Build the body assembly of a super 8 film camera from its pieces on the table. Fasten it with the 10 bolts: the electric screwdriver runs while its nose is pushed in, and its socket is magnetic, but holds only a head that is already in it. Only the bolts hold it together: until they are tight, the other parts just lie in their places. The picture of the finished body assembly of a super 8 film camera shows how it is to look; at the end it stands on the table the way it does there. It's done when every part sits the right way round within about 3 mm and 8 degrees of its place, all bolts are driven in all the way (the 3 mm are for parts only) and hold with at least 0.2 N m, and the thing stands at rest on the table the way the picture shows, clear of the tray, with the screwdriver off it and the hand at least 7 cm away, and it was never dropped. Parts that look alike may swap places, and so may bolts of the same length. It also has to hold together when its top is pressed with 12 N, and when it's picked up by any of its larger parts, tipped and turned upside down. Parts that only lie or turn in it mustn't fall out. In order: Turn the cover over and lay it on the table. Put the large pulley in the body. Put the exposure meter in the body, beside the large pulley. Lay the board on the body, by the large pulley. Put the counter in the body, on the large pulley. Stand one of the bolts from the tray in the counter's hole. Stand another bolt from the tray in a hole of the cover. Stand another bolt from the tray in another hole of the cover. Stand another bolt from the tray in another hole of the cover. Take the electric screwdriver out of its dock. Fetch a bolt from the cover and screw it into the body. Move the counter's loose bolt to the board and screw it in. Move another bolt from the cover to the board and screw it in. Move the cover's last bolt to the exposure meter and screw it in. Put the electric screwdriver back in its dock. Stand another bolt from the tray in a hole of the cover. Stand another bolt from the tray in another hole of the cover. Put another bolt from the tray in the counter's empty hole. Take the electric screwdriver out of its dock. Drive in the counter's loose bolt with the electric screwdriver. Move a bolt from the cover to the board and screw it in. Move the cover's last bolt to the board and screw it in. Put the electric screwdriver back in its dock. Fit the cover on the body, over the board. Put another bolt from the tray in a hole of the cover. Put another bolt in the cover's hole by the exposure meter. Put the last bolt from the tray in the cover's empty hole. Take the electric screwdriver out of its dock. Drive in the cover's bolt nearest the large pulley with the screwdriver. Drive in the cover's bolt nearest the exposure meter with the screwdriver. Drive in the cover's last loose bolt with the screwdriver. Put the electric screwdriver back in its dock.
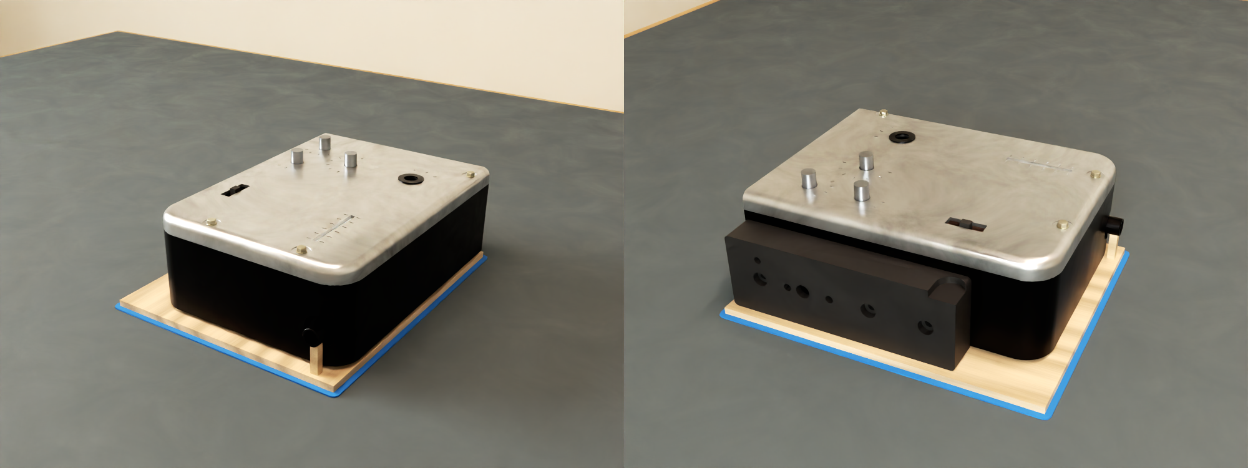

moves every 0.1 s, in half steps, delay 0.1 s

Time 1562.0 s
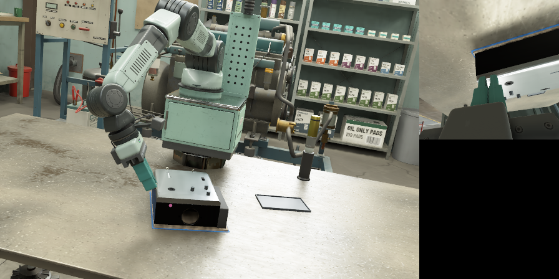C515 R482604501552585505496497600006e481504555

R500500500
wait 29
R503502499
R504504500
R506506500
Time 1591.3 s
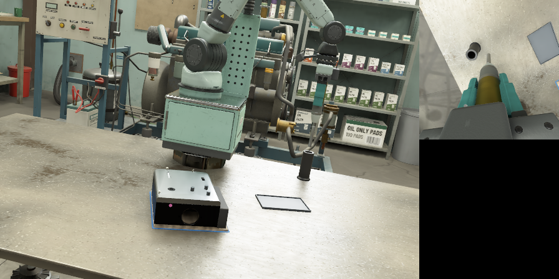C515 R598558602500600500464500407034e535449616

R449506405500532500500
R445506410500532500500
R441506413500530500500
R434504414500532500500
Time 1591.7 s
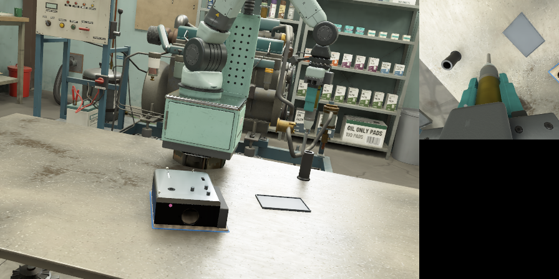C515 R586560583500600501443501418034e530449611

R428502418499532502500
R423502425499530502500
R417506429500532500500
R415506434498532499500
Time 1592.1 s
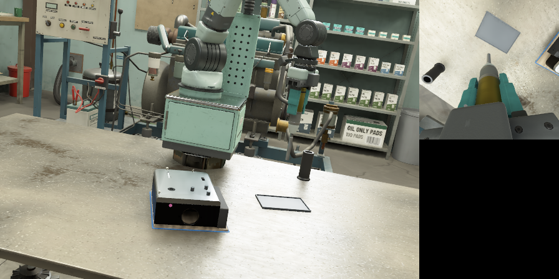C515 R569561567500600501425501434034e524449608

R412506440498532499500
R408504444500532500500
R404504449499532502500
R404504455499532502500
